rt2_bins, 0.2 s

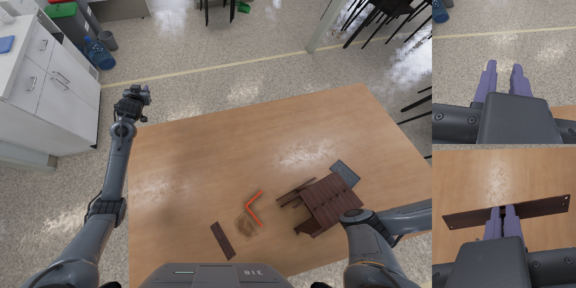R 333 -840 438, 31 -64 -71, -90 -44 0, 7. L 709 341 337, 89 14 -44, 7 -98 -19, 22. Base. Head 0 68. Camera 217 0 865, 37 0 -93, 0 -100 0

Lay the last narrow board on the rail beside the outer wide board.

0 128 128 128 128 128 128 254 128 128 128 128 128 128 196 108 175 129 128 128
